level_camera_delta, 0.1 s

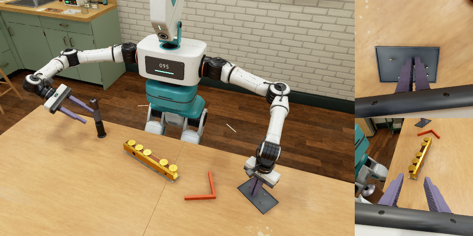R -396 680 826, 82 56 -13, -33 26 -91, 50. L 343 880 571, 0 100 0, -68 0 73, 6. Base. Camera 895, 1 64 77, 100 -2 0

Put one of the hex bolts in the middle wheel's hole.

R500500500500500500500 L500499500500500500494 B500500500
